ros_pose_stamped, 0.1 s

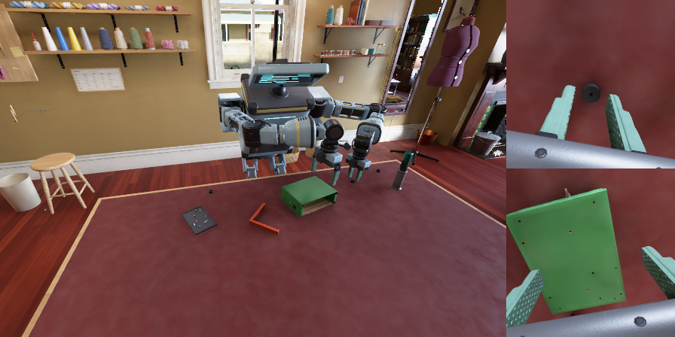R 523 83 163, 1 -3 -100, 97 24 0, 110. L 389 355 31, -1 0 -100, 97 25 -1, 36. Base. Camera 1260 -399 688, -84 20 -51, 23 97 0
right_pose: {position: {x: 0.5235, y: 0.0831, z: 0.1625}, orientation: {x: 0.615, y: 0.788, z: -0.011, w: 0.013}}
right_gripper: {position: 0.1100}
left_pose: {position: {x: 0.3893, y: 0.3550, z: 0.0307}, orientation: {x: -0.612, y: -0.791, z: 0.002, w: 0.003}}
left_gripper: {position: 0.0359}
base: {forward: 0.0000, left: 0.0000, turn_left: 0.000}

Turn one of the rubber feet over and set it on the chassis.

right_pose: {position: {x: 0.5235, y: 0.0830, z: 0.1625}, orientation: {x: 0.614, y: 0.789, z: -0.010, w: 0.014}}
left_pose: {position: {x: 0.3895, y: 0.3544, z: 0.0228}, orientation: {x: -0.612, y: -0.791, z: 0.002, w: 0.002}}
base: {forward: 0.0000, left: -0.0002, turn_left: 0.000}
